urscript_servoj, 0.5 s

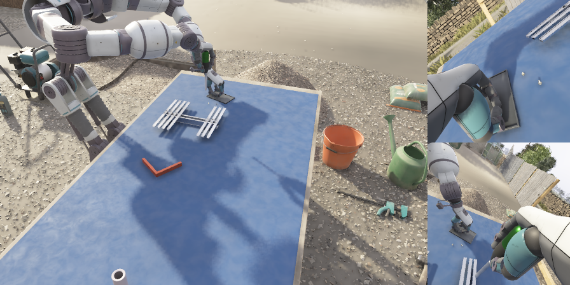R joints 118 44 -100 99 112 -37 -25, 743 -21 329, 8 19 -98, 33 92 20, 17, tips 21 38 153, 33 74 154, 8 76 154. L joints 92 60 -105 104 30 -39 69, 701 300 2, 3 0 -100, -99 14 -3, 0, tips 24 -50 133, 28 -65 135, 9 -54 84. Torso joints 488. Base. Camera 1231 -1426 968, -24 77 -59, 95 31 2
servoj([2.0597, 0.7625, -1.7410, 1.7311, 1.9501, -0.6537, -0.4433]) # right
rq_move(219) # right
set_thumb([0.021, 0.038, 0.153]) # right
set_index([0.033, 0.074, 0.154]) # right
set_middle([0.008, 0.076, 0.154]) # right
servoj([1.6093, 1.0516, -1.8246, 1.8119, 0.5175, -0.6776, 1.2058]) # left
rq_move(255) # left
set_thumb([0.024, -0.050, 0.133]) # left
set_index([0.028, -0.065, 0.135]) # left
set_middle([0.009, -0.054, 0.084]) # left
set_torso([0.488])
set_base([0.000, 0.000, 0.0000])

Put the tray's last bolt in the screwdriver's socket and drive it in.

servoj([2.0608, 0.7630, -1.7410, 1.7321, 1.9498, -0.6541, -0.4421]) # right
rq_move(250) # right
set_thumb([0.023, 0.068, 0.142]) # right
set_index([0.031, 0.060, 0.149]) # right
set_middle([0.008, 0.061, 0.147]) # right
servoj([1.6209, 1.0602, -1.8201, 1.8288, 0.5334, -0.6906, 1.1933]) # left
set_thumb([0.024, -0.051, 0.132]) # left
set_index([0.029, -0.063, 0.134]) # left
set_middle([0.009, -0.054, 0.085]) # left
set_base([0.000, 0.000, 0.0001])
